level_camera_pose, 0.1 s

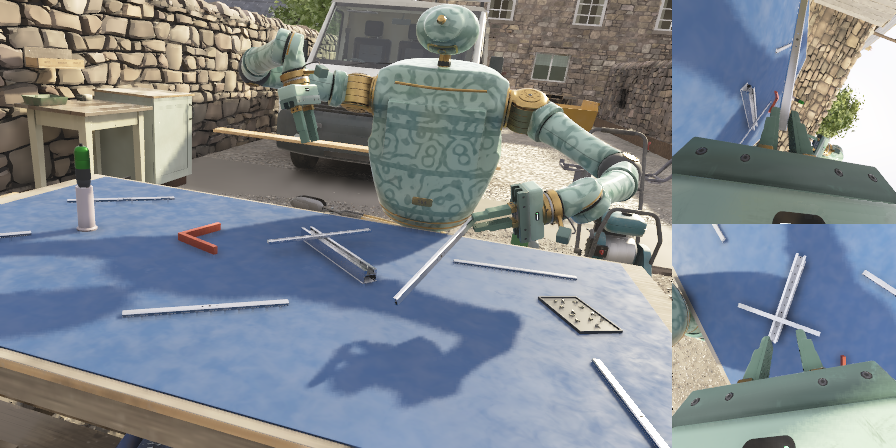R -48 174 1184, 31 94 -16, -45 0 -89, 34. L 311 276 939, -95 30 0, -30 -94 -14, 14. Base. Camera 457, 3 31 95, 100 -9 0
R488544546531594484455500411034 L578569485405530500470406486014 B500500500

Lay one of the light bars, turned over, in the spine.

R489547544536592482459498409034 L572564492402516508482411458000
